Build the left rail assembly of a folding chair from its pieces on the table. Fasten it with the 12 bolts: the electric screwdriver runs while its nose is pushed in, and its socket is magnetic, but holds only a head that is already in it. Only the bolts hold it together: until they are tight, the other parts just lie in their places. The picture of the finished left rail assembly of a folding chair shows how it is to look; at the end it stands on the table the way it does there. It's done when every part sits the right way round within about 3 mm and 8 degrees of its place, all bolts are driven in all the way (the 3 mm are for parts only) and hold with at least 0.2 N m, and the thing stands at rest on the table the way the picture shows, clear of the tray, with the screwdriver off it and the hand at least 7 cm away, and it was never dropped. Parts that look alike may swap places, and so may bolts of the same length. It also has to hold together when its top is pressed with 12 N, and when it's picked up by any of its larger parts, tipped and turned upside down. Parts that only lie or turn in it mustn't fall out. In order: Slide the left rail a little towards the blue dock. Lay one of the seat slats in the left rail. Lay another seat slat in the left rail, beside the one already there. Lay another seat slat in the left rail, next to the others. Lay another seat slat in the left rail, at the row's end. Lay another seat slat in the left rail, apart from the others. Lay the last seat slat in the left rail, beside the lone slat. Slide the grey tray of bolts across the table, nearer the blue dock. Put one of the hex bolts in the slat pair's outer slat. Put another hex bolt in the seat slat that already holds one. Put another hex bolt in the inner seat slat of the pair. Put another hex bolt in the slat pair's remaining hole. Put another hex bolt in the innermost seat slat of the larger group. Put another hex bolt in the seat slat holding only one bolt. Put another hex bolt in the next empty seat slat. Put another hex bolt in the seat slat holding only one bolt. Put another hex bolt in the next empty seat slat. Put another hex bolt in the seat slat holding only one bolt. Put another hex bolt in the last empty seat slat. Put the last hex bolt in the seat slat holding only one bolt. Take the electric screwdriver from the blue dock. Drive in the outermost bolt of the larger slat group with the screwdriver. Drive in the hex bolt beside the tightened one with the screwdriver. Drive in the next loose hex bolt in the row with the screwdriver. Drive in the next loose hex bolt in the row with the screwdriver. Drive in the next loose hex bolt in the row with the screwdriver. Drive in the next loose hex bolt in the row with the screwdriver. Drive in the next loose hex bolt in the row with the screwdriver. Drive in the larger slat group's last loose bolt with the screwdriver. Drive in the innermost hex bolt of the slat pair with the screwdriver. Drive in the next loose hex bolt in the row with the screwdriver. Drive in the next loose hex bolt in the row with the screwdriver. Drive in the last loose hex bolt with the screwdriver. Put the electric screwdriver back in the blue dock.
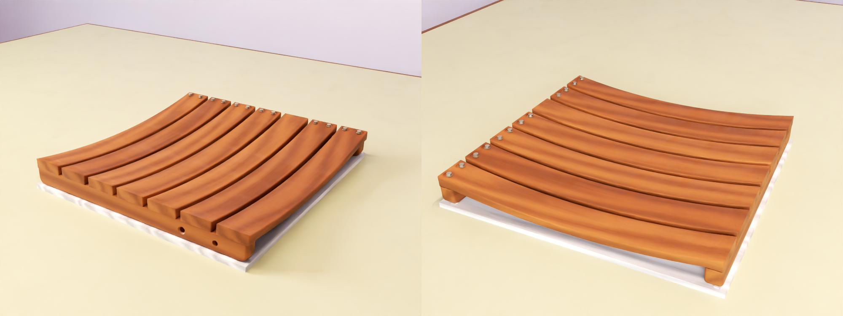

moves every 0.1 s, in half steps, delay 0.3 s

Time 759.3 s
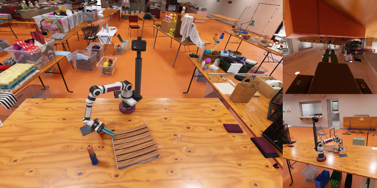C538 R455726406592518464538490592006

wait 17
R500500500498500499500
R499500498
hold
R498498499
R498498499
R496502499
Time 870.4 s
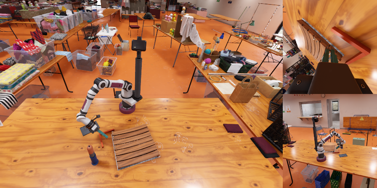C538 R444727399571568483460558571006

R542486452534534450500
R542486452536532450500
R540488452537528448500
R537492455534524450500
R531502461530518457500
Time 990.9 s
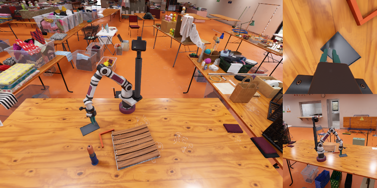C538 R403736442500600500475500403016

R499520502
R498512499
R500506500
hold
hold
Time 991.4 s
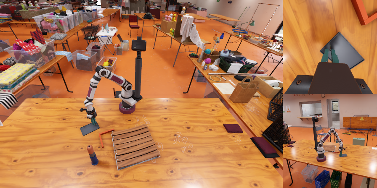C538 R403741443500600501475501403010

R500500500500500500490
hold
hold
hold
hold
hold
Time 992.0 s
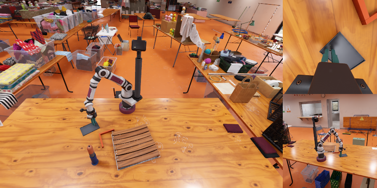C538 R403741442500600500475500403007

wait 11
R500498500
R500492500
R502484499500504500500
R506474494499508498500
R514470483500518494500
R524468470499532489500
R535476461498546485500
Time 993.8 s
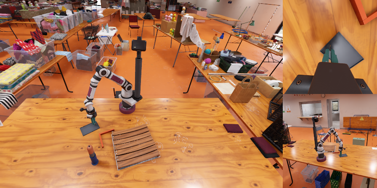C538 R404739442500600500473500404006

R542486452497556482500
R546492445498564479500
R547494441499566475500
R547496441500566473500
R545496443502566473500
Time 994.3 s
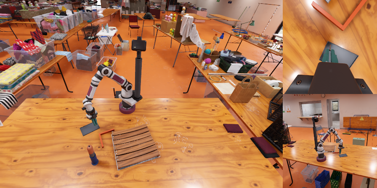C538 R412733433511599497440504420006

R545494443504564472500
R545492443506564468500
R545492443506562466500
R542494444509562465500
R542494444511560464500
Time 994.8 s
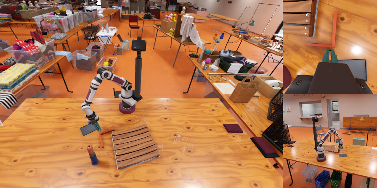C538 R424731418530595489409525468006

R544494444514558462500
R544494444514558460500
R544494444515556459500
R544492444518554455500
R544492444520552454500
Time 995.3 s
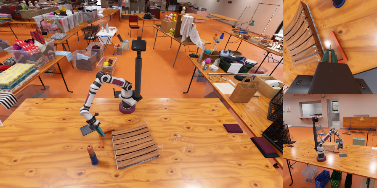C538 R437729402551583476421556526006

R545490443522550455500
R543488440523548453500
R543488440523546451500
R543490442526544449500
R543490442528540448500
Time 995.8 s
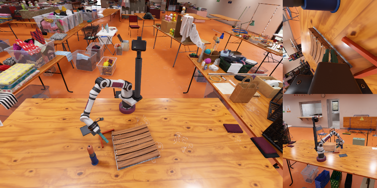C538 R447727388565567465463568563006

R543490442529538446500
R543490442527536446500
R543490442528534444500
R543488442530530444500
R543490442530526442500
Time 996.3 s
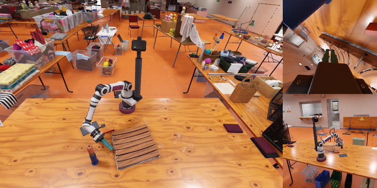C538 R459724373577545454519553583006

R538496445527522446500
R531504453522520455500
R525512466517514465500
R515518479511510478500
R507518490506506487500
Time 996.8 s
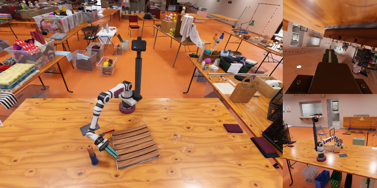C538 R469721358581519445554511583006

R501516496
hold
R500504500
hold
hold
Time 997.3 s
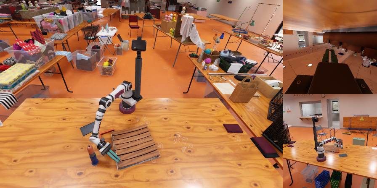C538 R472725354580511441559497580006

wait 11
R501498498501500498500
R499498498502500499500
hold
R496500499
hold
hold
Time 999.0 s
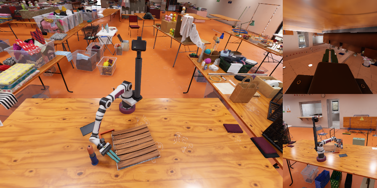C538 R472725354580511441559496580006

R498500499
R496500499
hold
R498504499
R500506500
R500508500
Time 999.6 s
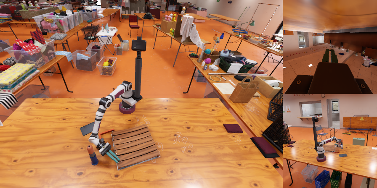C538 R471725354580511441559496580006

R500508500
R500506500
R500504500
hold
R500502500
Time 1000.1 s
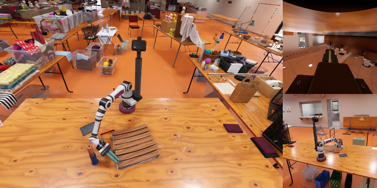C538 R471727353580511441559496580006

hold
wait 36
R501502498
R502504499498500499500
hold
R502500501498500499515
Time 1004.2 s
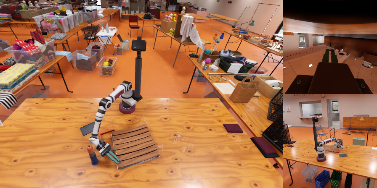C538 R471727353580511441560496580006

R500500500500500500510
hold
hold
hold
hold
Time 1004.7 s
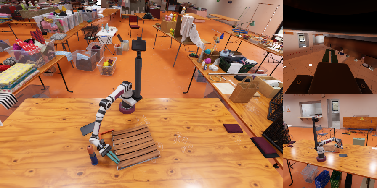C538 R472728353580510441560496580010

hold
R498498501
R497496503
R492490506
R489484509502500499484
R477482520509500499500
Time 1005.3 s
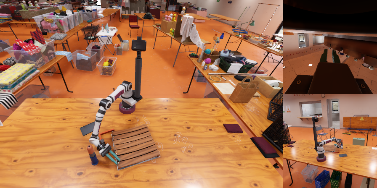C538 R471728353580511441560496580016

R465482531518500501500
R451488544530500503500
R439494557543502503500
R425502567553506506500
R420508572558508507500
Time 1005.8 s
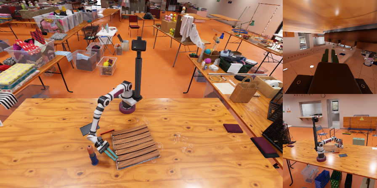C538 R466724358580514441560491579002

R416510575560510510500
R415510579559514514500
R415512581558518516500
R415514581555522517500
R415516581552524520500
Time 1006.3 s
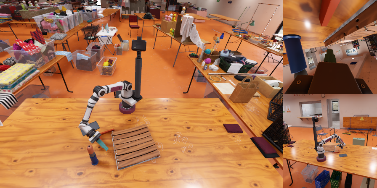C538 R447724375575543449566461564000

R414516582551526524500
R414514582549530525500
R412512582547532525500
R412510582544534526500
R411510579542536527500
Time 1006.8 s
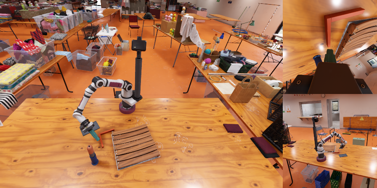C538 R423728398553577466585451522000

R409510579537536530500
R409510579534538531500
R412510576530538530500
R416508570527536529500
R430510558520530525500
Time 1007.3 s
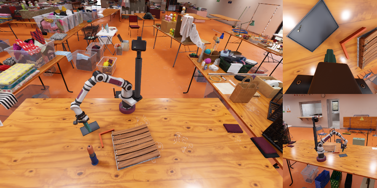C538 R402731417528594482593469482000

R447512544515524519500
R467512527510516514500
R481510515506508508500
R492506506
hold
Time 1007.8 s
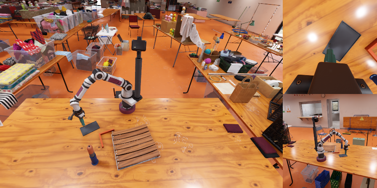C538 R383733433504600497587495452000

hold
hold
hold
hold
hold
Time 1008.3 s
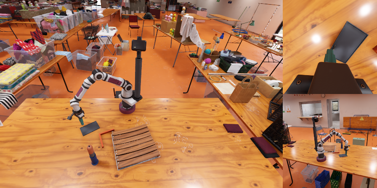C538 R381735435501600500586499448000

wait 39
R500504500
R498512499
R498518499
R501522498
R501522498
R501514498
R502508499
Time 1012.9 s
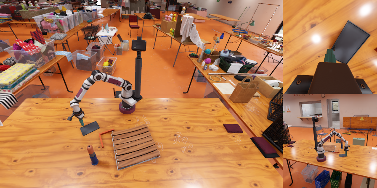C538 R381738435501600500586499448000

R506504495
R508500494
R508498494
R510500495
R510500495
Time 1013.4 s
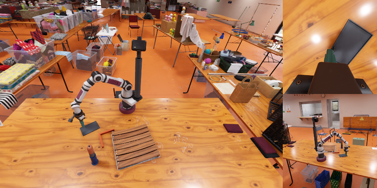C538 R381740434501600500586499448000

R510500495
R510500495
R507496496
R501488498
R498480501
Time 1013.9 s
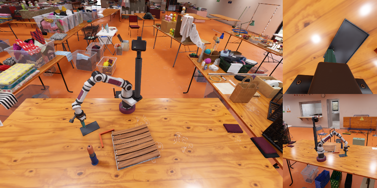C538 R384740433501600500586500448000

R495476503
R495478503
hold
hold
hold
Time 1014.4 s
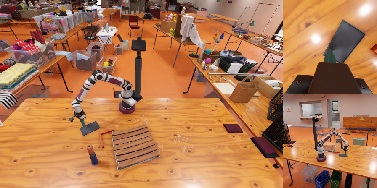C538 R384736433501600500586499449000

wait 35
R500500500500500500516
R502500499502496501500
R503500497502492501500
R506500494502484499500
R511502491502476499500
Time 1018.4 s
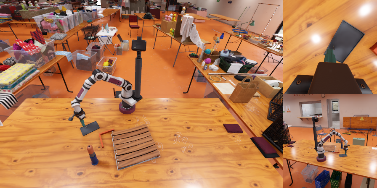C538 R384735433501600500586499449000

R514502490505472497500
R512502489505472497500
R510502488504476499500
R506502494502482499500
R503502497
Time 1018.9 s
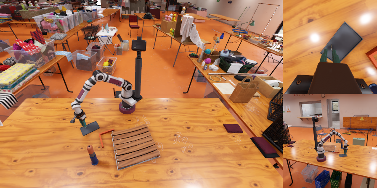C538 R386735431501600504594500466016

hold
R502500501500500500500
hold
R500500500
hold
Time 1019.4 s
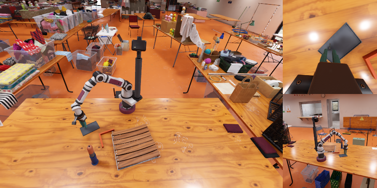C538 R387736429502600505597500476016

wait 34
R500502500500500500494
R500508500
R500516500
R500522500
R500524500
R500518500
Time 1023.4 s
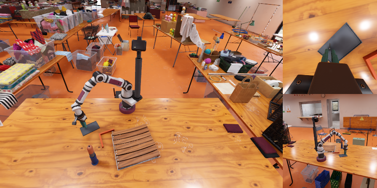C538 R387737429502600505597500476010

R500510500
hold
R500500500500500500490
hold
hold
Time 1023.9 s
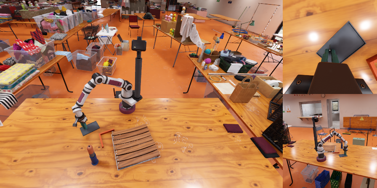C538 R387741429502600505597500476010

hold
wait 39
R500496500
R500490500
R502480499502494501500
R506470495504488501500
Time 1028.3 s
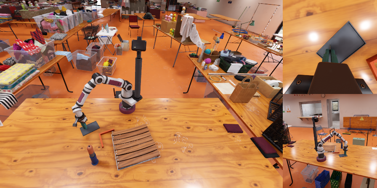C538 R387741429502600505597500476006

R509468490506476502500
R515470486508464500500
R524480482512450502500
R529490480516440503500
R530496476518434503500
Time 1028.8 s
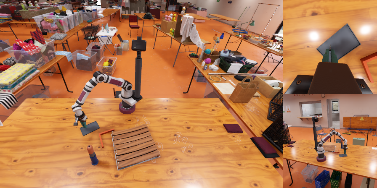C538 R389735428499600508599501488006

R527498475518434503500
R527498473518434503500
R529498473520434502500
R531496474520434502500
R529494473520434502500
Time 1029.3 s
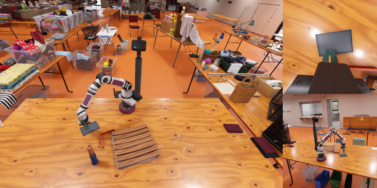C538 R396733422488597520590502544006

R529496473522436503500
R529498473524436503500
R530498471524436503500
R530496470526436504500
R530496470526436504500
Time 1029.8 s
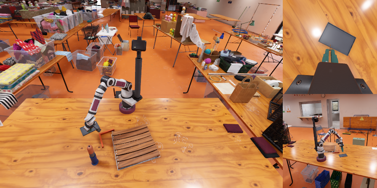C538 R404732415471592527549490587007

R530496471527436506500
R528494469527438506500
R529494467529438507500
R529494467529438507500
R529494467531438507500
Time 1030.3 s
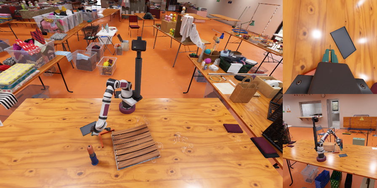C538 R412731408451584525494468595006

R529494467533440510500
R531496468532440512500
R533494466532440512500
R534494464534442512500
R534494464535444515500
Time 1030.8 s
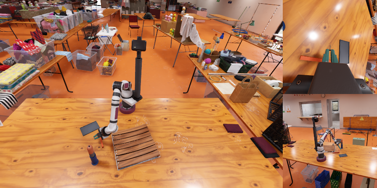C538 R420729399433573515451442565006

R534492462535444517500
R537494461534442519500
R536496463536444519500
R537494461535444521500
R538492459535444523500
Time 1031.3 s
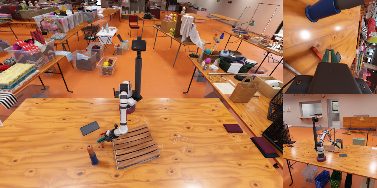C538 R429727389421561498439421512006

R540494458536446526500
R541494456535448528500
R541494456535448530500
R543494457534448531500
R544492457532448533500
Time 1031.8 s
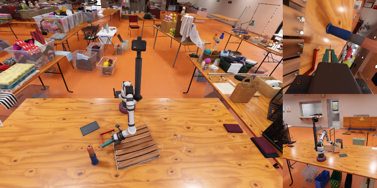C538 R439725379416548475465416459006

R546492458531450535500
R549490456533450537500
R549490454530452538500
R552492453529452540500
R552494453526452544500
